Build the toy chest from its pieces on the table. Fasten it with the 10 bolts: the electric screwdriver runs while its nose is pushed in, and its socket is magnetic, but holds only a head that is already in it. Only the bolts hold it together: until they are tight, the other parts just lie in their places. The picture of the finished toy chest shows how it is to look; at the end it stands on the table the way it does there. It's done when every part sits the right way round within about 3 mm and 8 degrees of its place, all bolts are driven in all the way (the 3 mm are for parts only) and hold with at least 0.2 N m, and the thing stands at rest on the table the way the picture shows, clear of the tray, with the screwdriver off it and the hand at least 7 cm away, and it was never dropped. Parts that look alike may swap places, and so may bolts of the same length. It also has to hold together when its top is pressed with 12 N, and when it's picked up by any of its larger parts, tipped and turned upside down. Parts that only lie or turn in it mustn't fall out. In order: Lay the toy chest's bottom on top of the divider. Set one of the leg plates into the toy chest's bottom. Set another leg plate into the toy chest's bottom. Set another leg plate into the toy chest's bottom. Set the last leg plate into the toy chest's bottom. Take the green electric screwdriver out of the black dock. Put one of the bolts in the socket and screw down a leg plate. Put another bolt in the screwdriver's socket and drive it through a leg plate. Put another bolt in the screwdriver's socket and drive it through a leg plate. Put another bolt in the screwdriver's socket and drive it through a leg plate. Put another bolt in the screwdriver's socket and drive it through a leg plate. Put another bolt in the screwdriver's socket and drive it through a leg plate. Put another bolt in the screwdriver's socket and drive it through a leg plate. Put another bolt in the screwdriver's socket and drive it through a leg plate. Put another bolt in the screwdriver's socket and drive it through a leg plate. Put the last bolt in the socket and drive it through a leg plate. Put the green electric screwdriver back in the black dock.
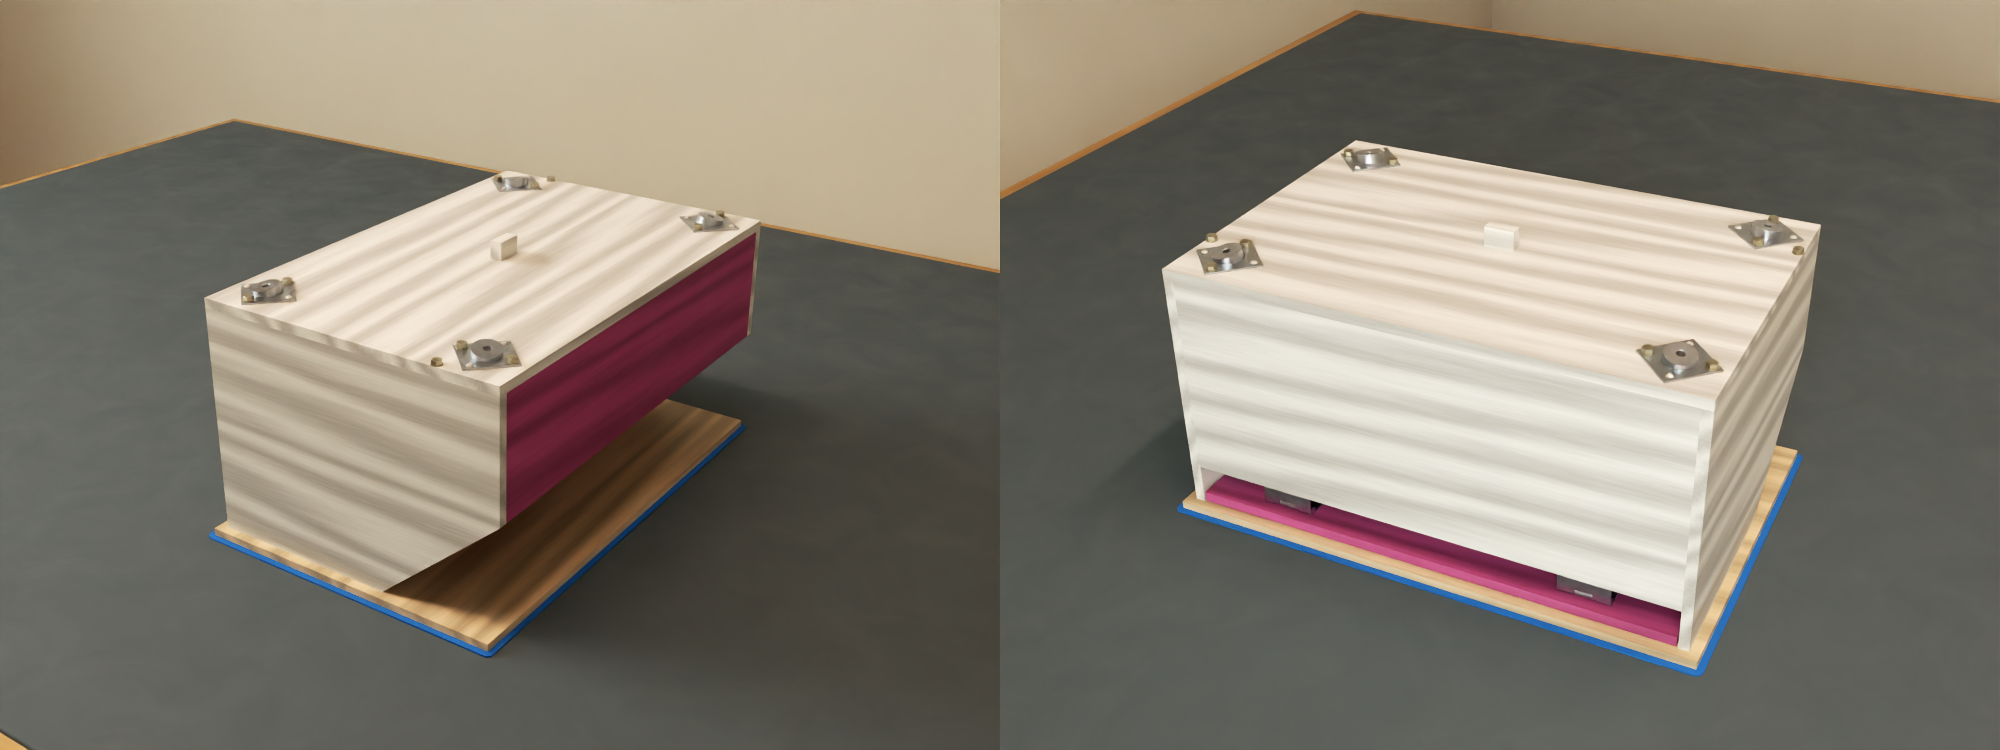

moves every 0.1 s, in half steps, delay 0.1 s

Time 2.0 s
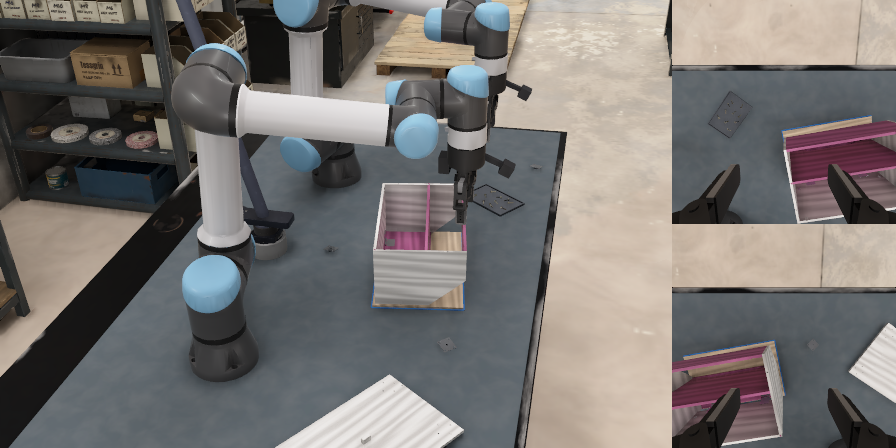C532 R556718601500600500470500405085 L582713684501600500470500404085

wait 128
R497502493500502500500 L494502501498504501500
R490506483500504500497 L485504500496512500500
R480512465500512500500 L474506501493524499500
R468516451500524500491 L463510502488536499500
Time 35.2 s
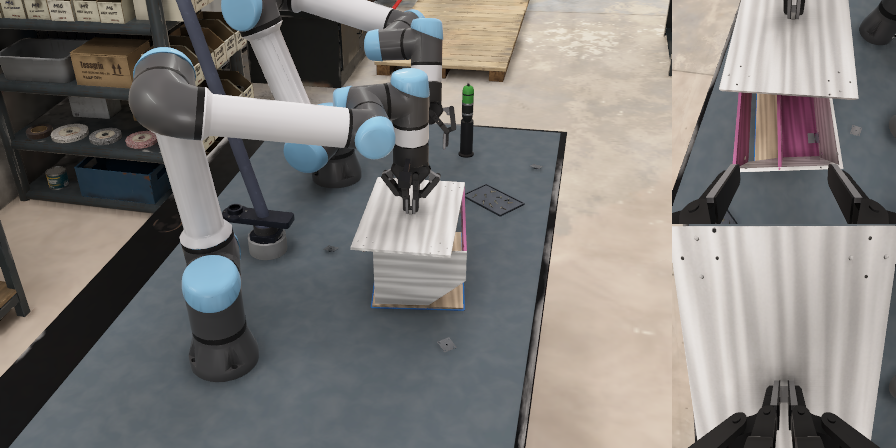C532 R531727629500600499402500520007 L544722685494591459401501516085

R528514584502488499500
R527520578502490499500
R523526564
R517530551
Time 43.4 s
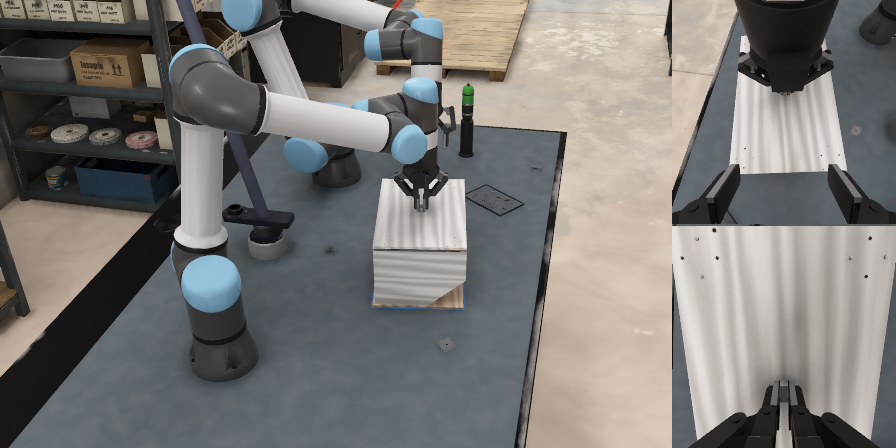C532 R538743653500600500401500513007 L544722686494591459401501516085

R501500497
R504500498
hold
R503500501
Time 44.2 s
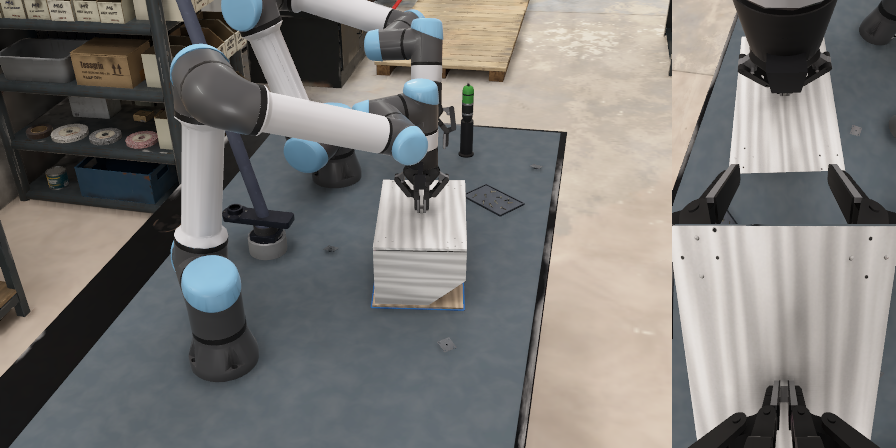C532 R539744653500600500401500513007 L544722686494591459401501516085

R497500499500498500500
R500500496
hold
R503500497
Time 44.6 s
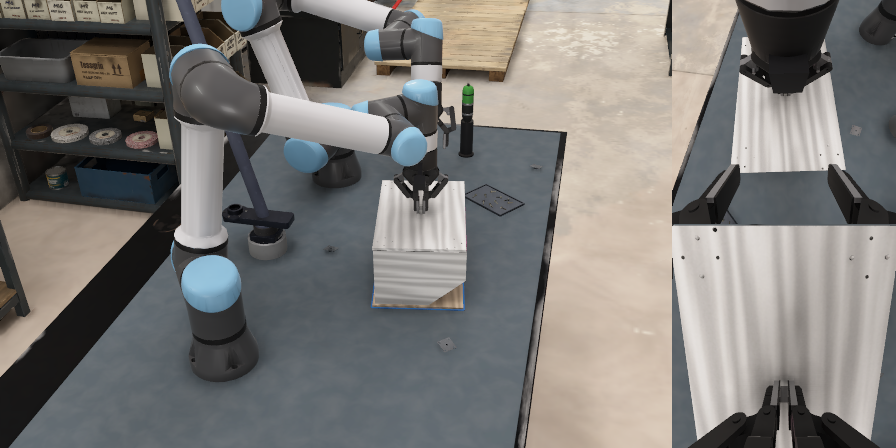C532 R538744653500600500401500513007 L544722686494591459401501516085

R502500499
R503500501
R501500502500500500500
R501500502500502500500
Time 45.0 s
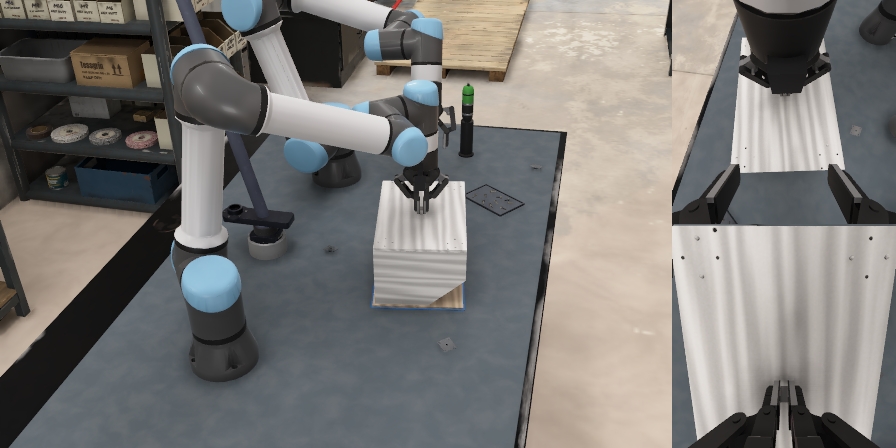C532 R539744653500600500401500513007 L544722685494591459401501516085

R498500501
R498502501
R497502499500500500500
R499502498
hold
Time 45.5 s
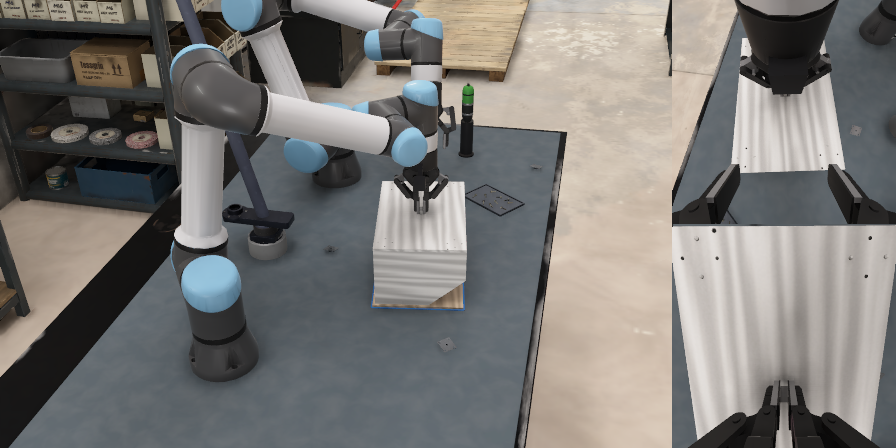C532 R539744653500600500401500513007 L544722686494591459401501516085

R501504497
hold
R500506500
R500506500
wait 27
R500506500500500500515
R500504500500500500509
R500500500500500500508
R500498500
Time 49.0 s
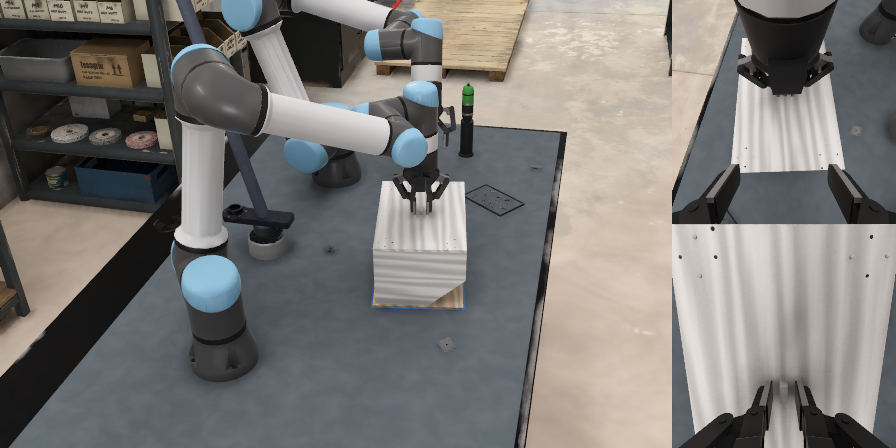C532 R539745653500600500401500513017 L544722686494591459401501516085

R500496500
hold
hold
hold
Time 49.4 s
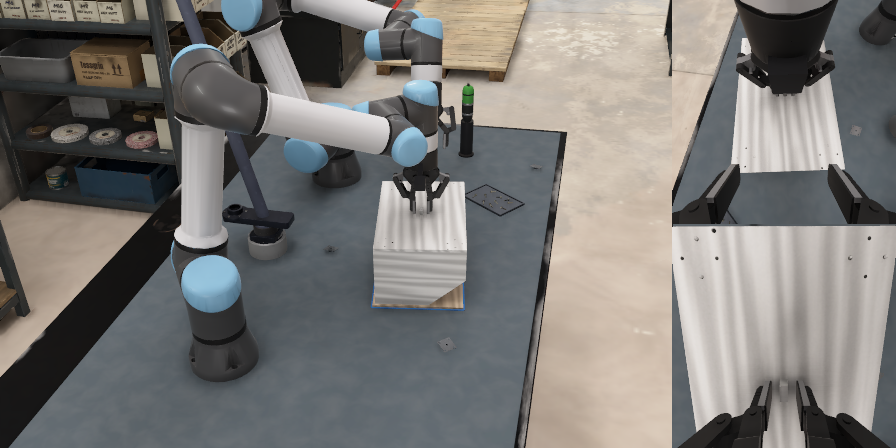C532 R539744653500600500401500513026 L544722686494591459401501516085

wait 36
L501498502
L500488504500502500500
L498476510
L492454515502504499500
L483436517505508496493
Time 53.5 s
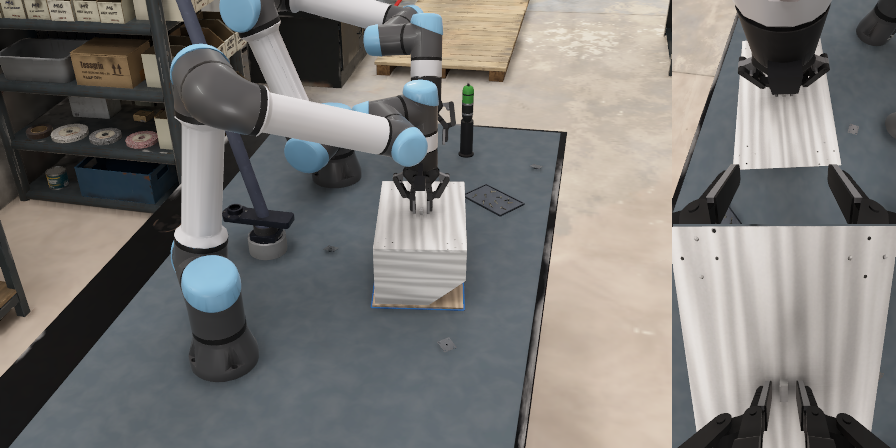C532 R539744653500600500401500513026 L543717688494591459402501517085

L467426511508512494500
L448430502510516493490
L428444492509520491500
L414462485511520490495
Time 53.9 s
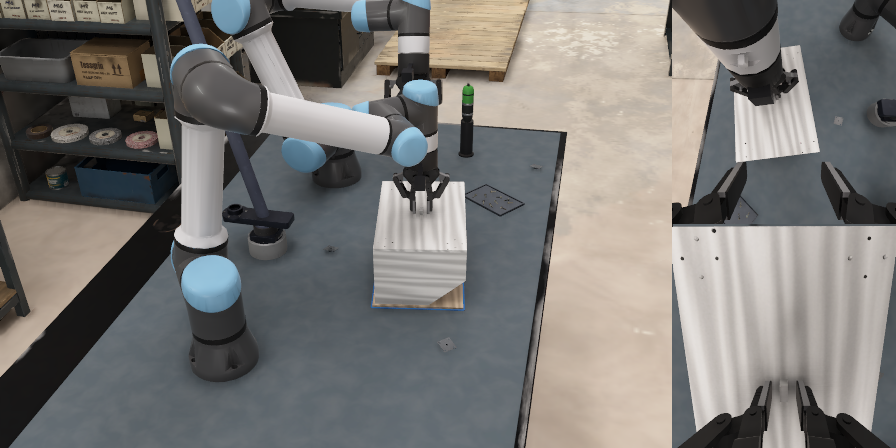C532 R539744653500600500401500513026 L533703688495594465404506528074

L403478481512520492500
L395492478513520494495
L395510478511520495500
L398526479510522493495
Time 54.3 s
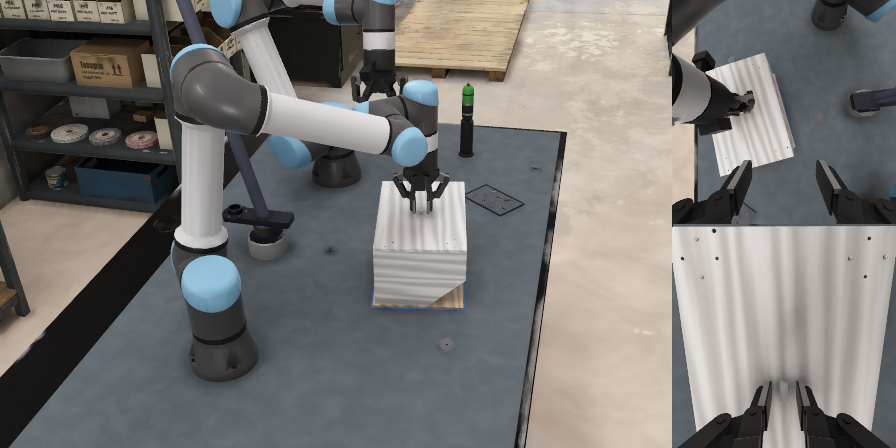C532 R539744653500600500401500513026 L511701684497596474410508543065

L407546481510522493500
L419564482511520495494
L436580486511520495500
L449590491509520496495
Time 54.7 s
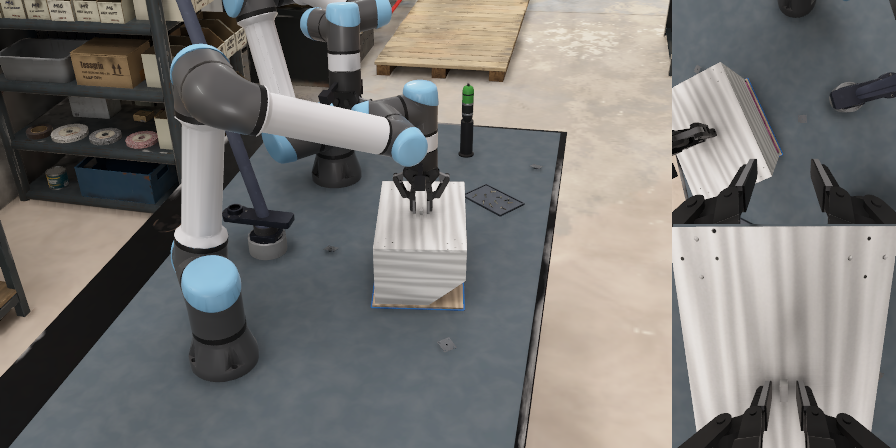C532 R539744653500600500401500513026 L494714680498599483418508557055

L464598495509520496500
L476606496510522498495
L481610498510522498500
L487612500510520498495
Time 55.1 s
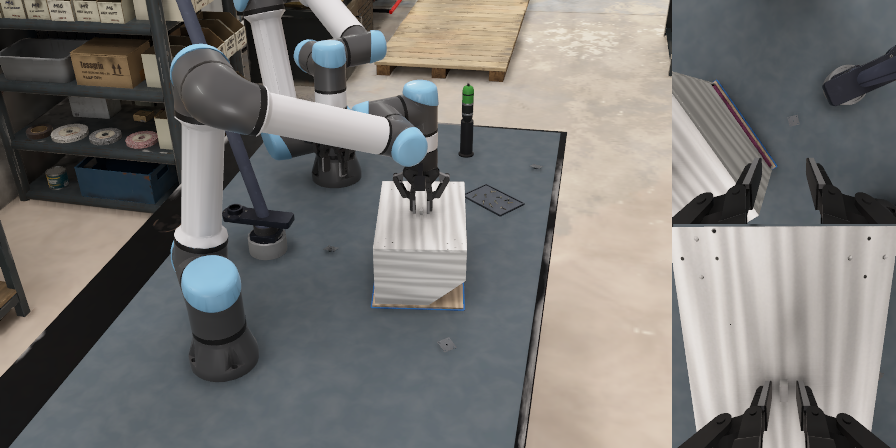C532 R539744653500600500401500513026 L487736679499600491428505570047

L490610498509520496500
L492608497507518497500
L493598499506514499500
L494586501504510500500
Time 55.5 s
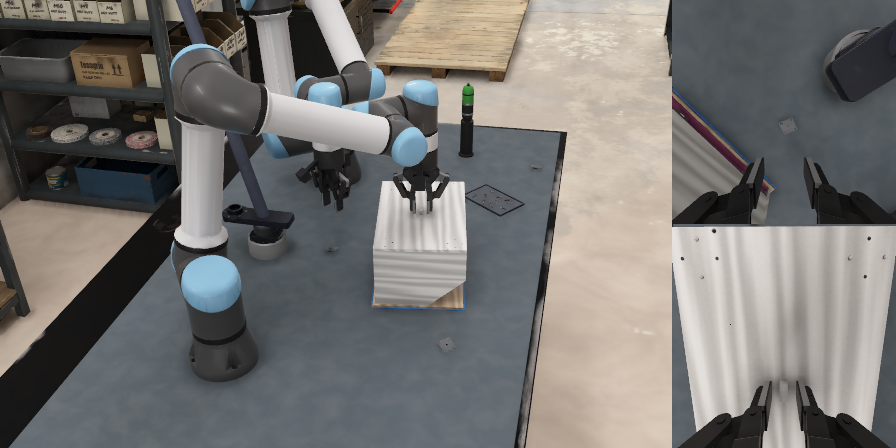C532 R539744653500600500401500513026 L485759678500600499438501579042

L496570500502506499500
L500552500499502498503
L501532502497500499503
L501520502498500501494
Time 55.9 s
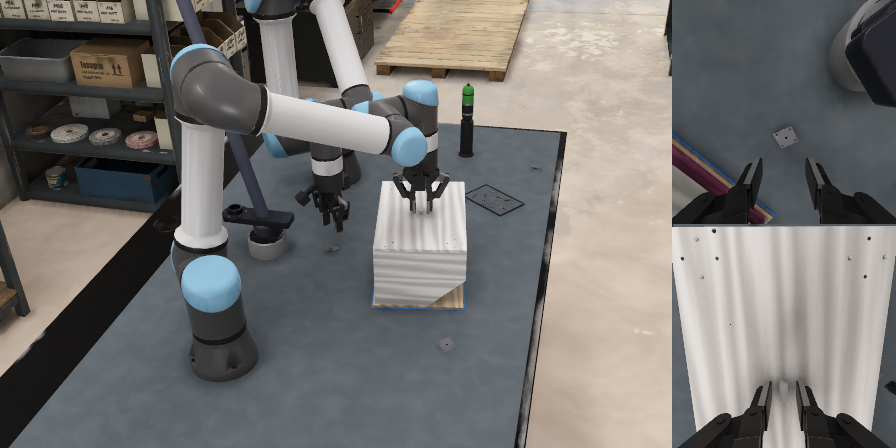C532 R539744653500600500401500513026 L484771679501600500440500580045

L501508502
L500502500500500500500
hold
hold
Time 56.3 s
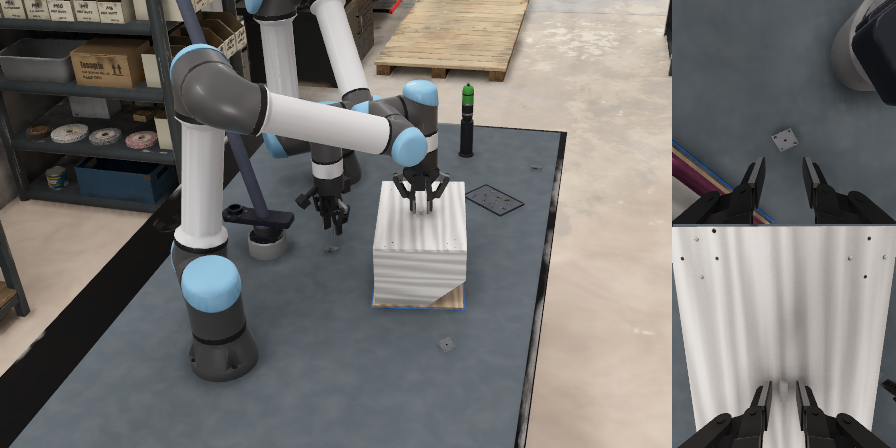C532 R539744653500600500401500513026 L484772679500600500441500580040

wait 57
L500502500500496500500
L497508497500488500500
L491516491500478500500
L486524484500464500500
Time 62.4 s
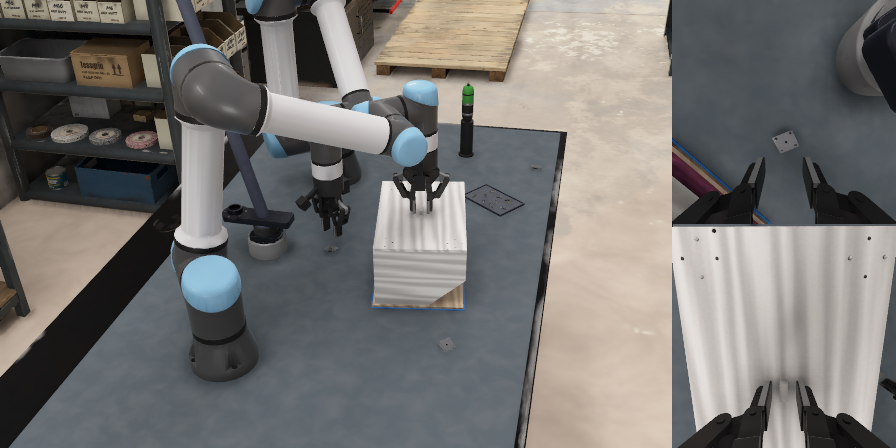C532 R539744653500600500401500513026 L483773678500600500434501575040

L485530483500454500500
L486532484500456500500
L490530487500466500500
L494528492498480501500
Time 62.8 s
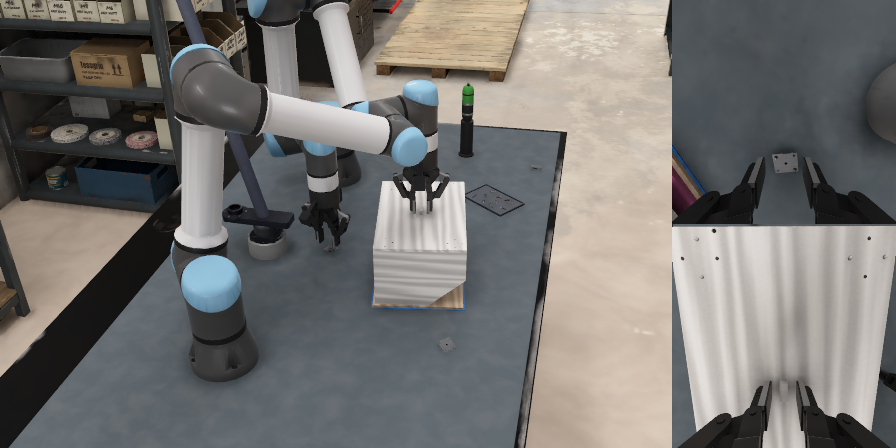C532 R539744653500600500401500513026 L481780674501600500414500551040

L498524496498490501500
L500518500
L500512500
L500508500
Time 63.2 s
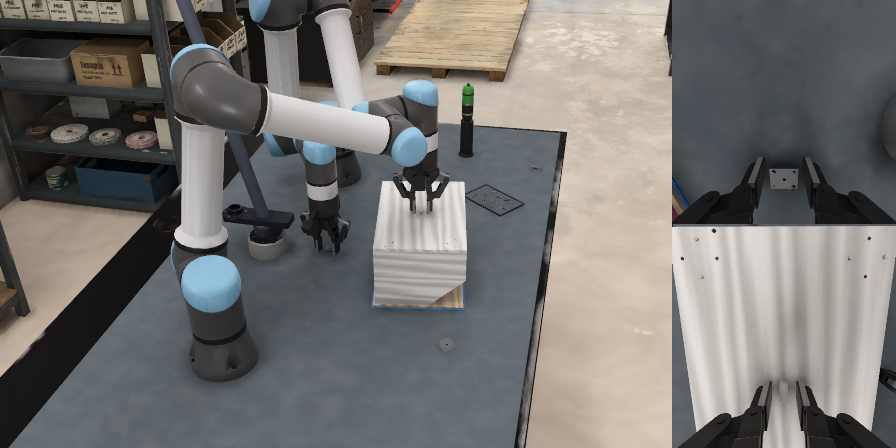C532 R539744653500600500401500513026 L480784674500600500412500547040

hold
L500502500
hold
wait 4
L500500500500500500496
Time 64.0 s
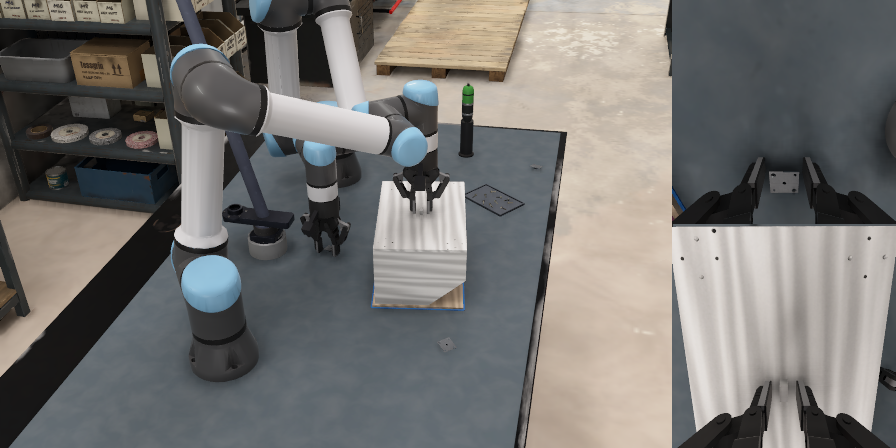C532 R539744653500600500401500513026 L480785674500600500412500547040

hold
hold
hold
L500500500500500500496
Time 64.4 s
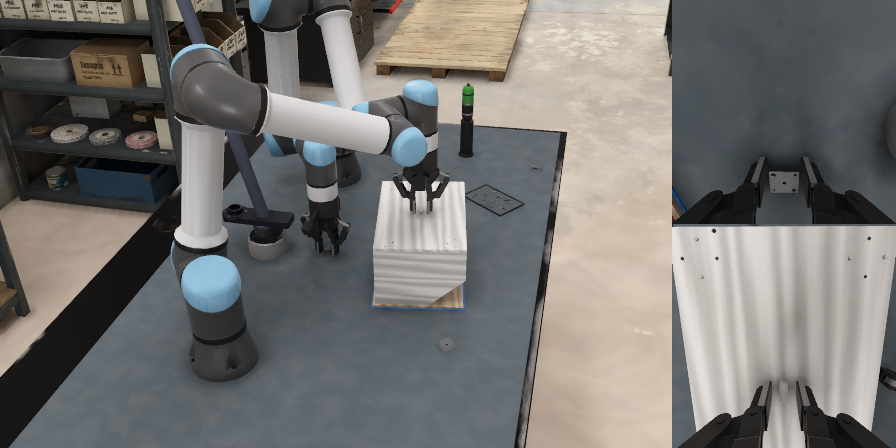C532 R539744653500600500401500513026 L480785674500600500412500547036

hold
L500500500500500500496
hold
L500500500500500500492
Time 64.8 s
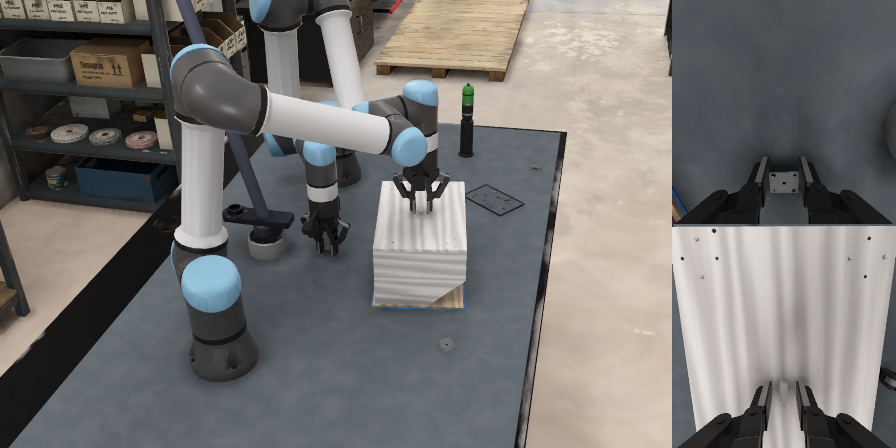C532 R539744653500600500401500513026 L480785674500600500412500547031

hold
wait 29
R500498500
R499490494503500501500 L503490497497498499500
R496482486506500504500 L504478489496496500500
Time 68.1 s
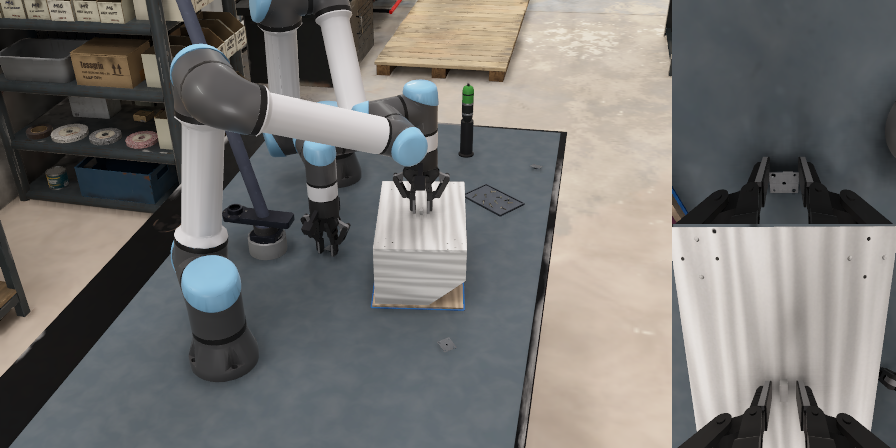C532 R538743652500600501401500513026 L481784673501600499412501547030

R491472471517502508500 L504460476491488500500
R487466453527504512500 L506444462484478499500
R480464434539506517500 L515432447475468498500
R472466420548508522500 L521428435469462499500
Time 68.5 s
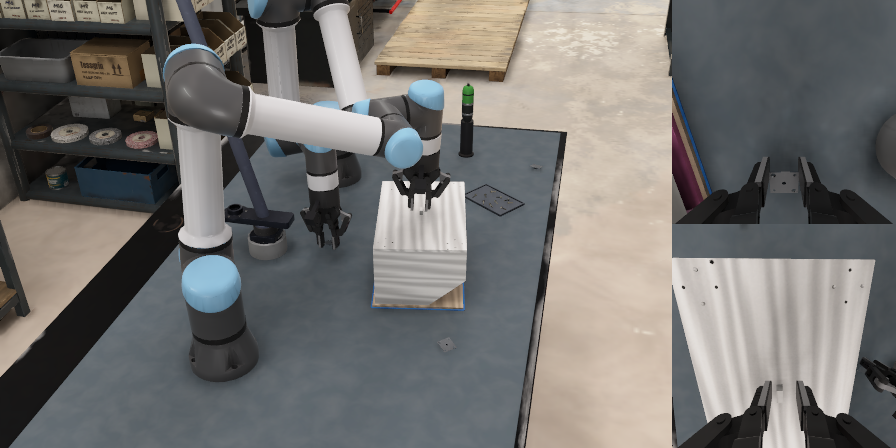C532 R536737643492598519402490514026 L483773666502599487405507532030

R469472409555508528500 L524428423461456502500
R468480402557506528500 L523430417458454504500
R467486401558506530500 L524434414457454507500
R468488402559508532500 L528438412456456509500
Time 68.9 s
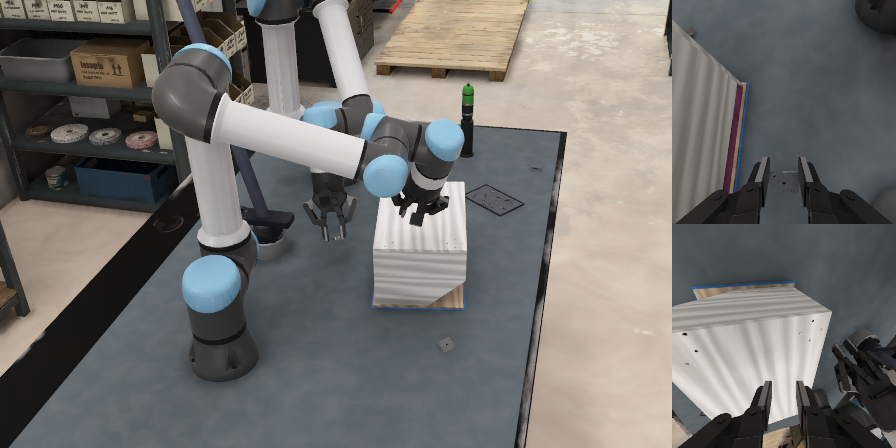C532 R529732622478579557406466510026 L488757648508592461400507497030

R467494401560506534500 L529442410455458512500
R467496401560504534500 L528444408453458517500
R468496402557502533500 L526444409452460520500
R467494401558502535500 L528442408453464522500
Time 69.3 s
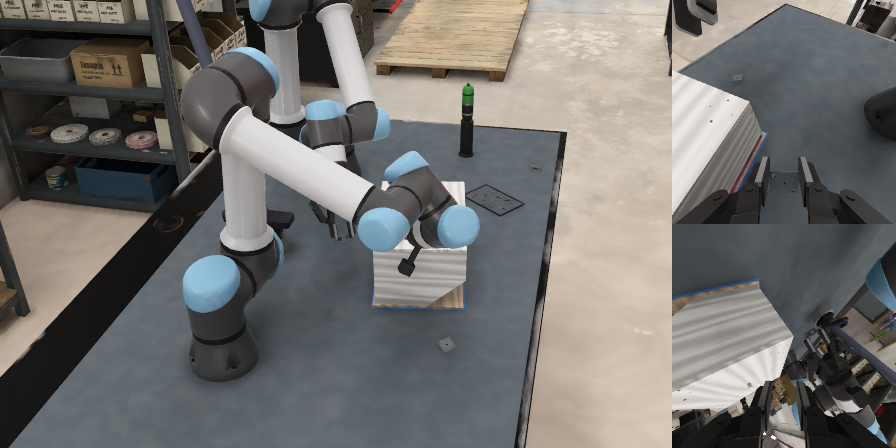C532 R521731601467542585417445495026 L493744629514576437407489466030

R467492401558500535500 L529442405452466525500
R467492401557498533504 L528444403451468527500
R463492411551498529500 L528444403451472527500
R462490423544498524496 L527444401452476529500
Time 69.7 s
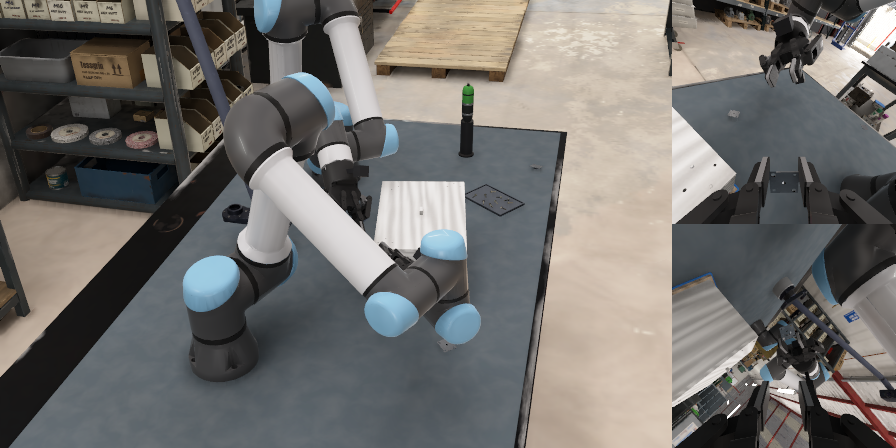C532 R514729581464499593430434472030 L499732608519554418422458454030

R463490449530496517500 L524450409457482527500
R466492469518496511500 L521458422465486520500
R474492488510496507500 L518466439477492513500
R485496496 L514476454487496506500
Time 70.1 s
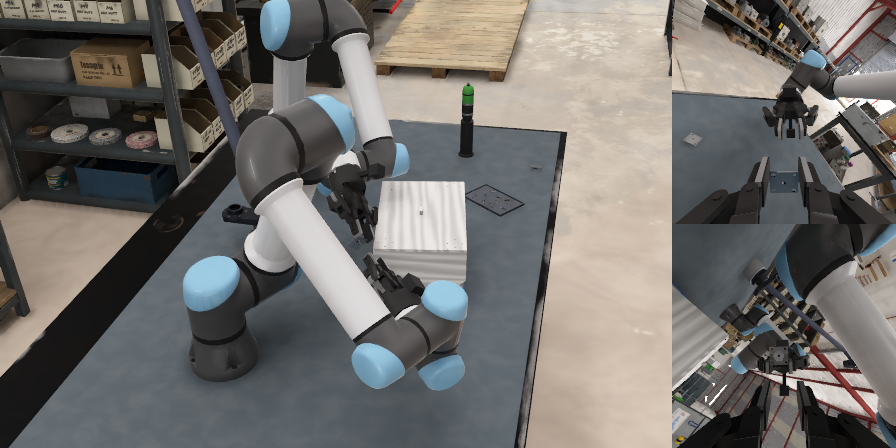C532 R507727573465481592436433462027 L504722591521536409435435459030

R492498502 L510484469
L507492481
L503496492
hold
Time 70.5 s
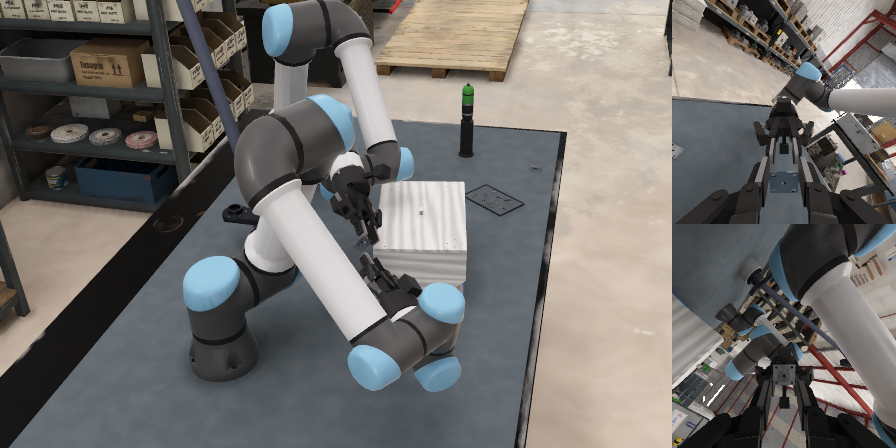C532 R506727573464481591437433461027 L506719586521534408436434461030

hold
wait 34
R499498503
R497498508499500498500
R493496514497502497503
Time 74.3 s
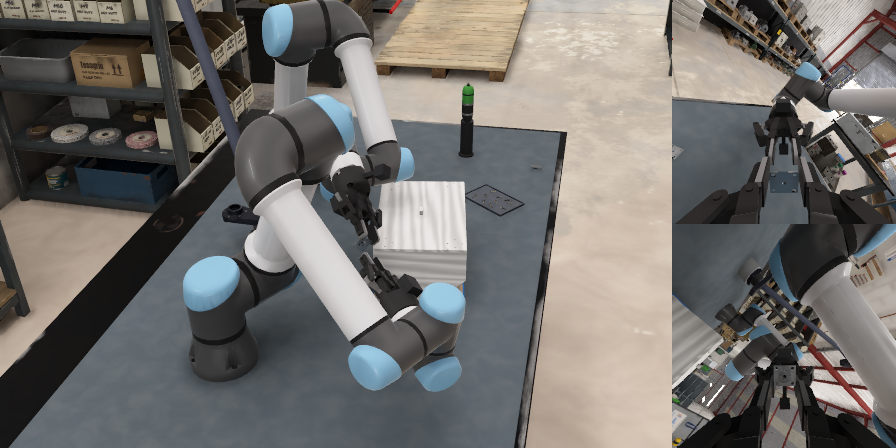C532 R506726574464481591437433461027 L505719586521534408436434461030

R490494522494502496500
R489494525494500496495
R491494524
R492494517
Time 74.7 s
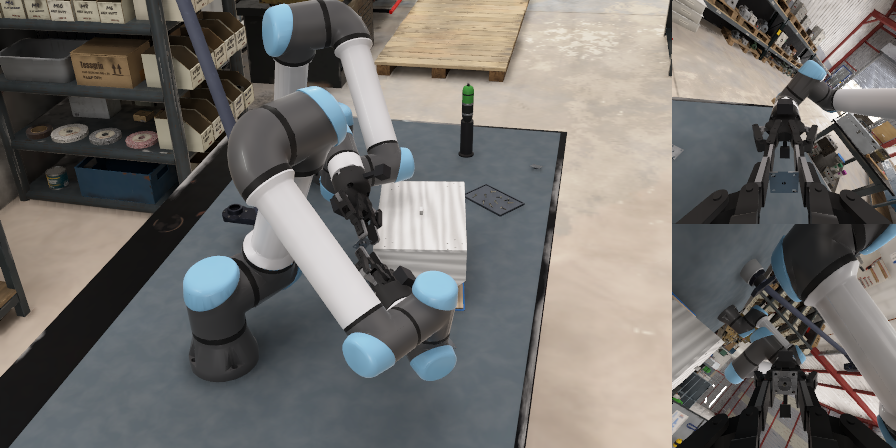C532 R504725578464485592435434463026 L506719586521534408436434461030

R496496511
hold
R501500502
hold
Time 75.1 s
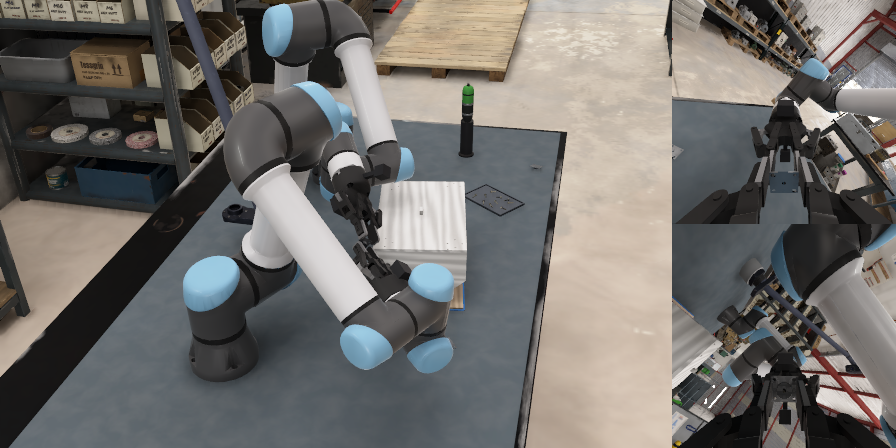C532 R503725580464485592435434463027 L505719586521534408436434461030

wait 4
R498500501
hold
R497500503
R498500505
R499498507
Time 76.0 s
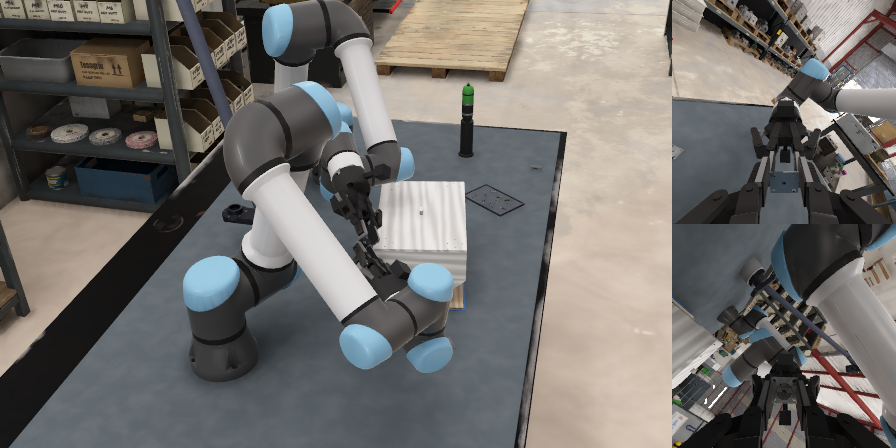C532 R503725581464485592435434463027 L506719586521534408436434461030

R498498505
R500500500
hold
hold
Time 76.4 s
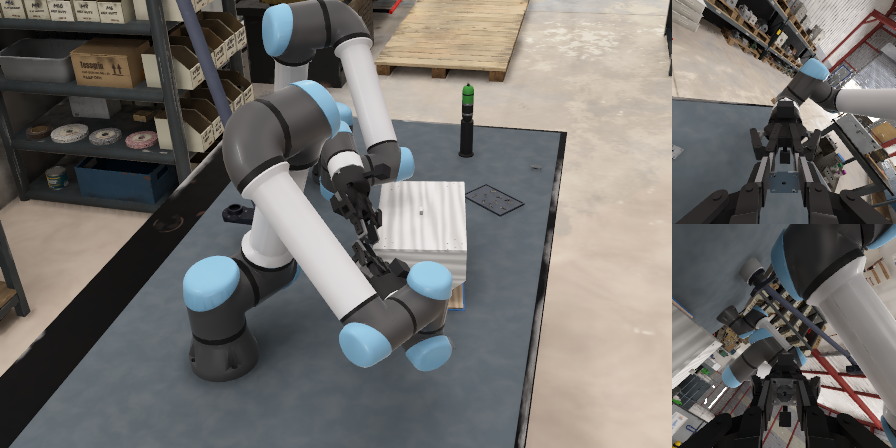C532 R503725581464485592435434463027 L506719587521534408436434461030

hold
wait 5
R500500500500500500494
hold
hold
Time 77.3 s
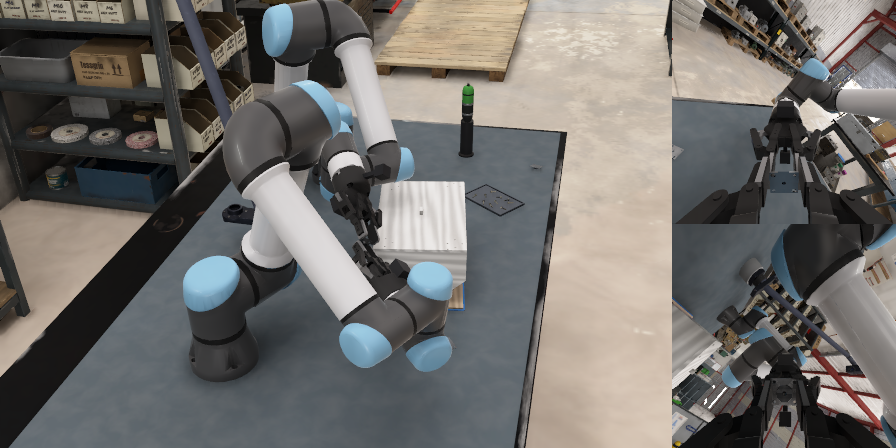C532 R503725581464485592435434463021 L505719587521534408436434461030

hold
R500500500500500500495
hold
hold
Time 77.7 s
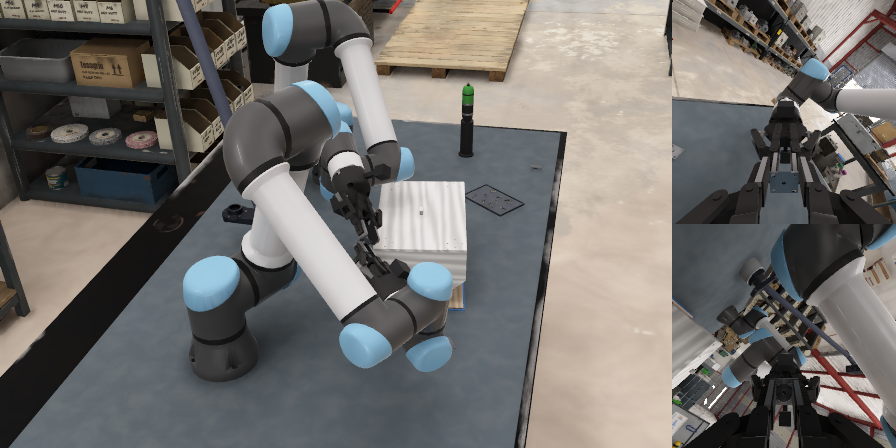C532 R503725581464485592435434463017 L506719587521534408436434461030

hold
R500500500500500500492
hold
hold
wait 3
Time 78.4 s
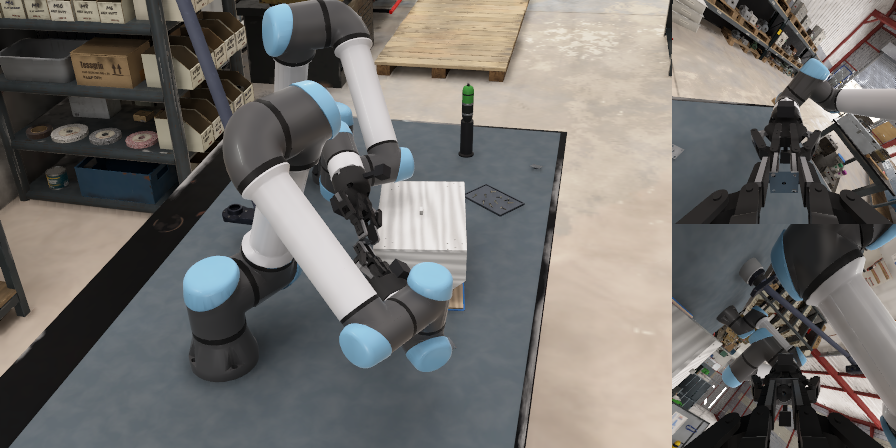C532 R503725581464485592435434463016 L506719586521534408436434461030

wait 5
L500500500500500500514
L500500500500500500508
hold
hold
hold
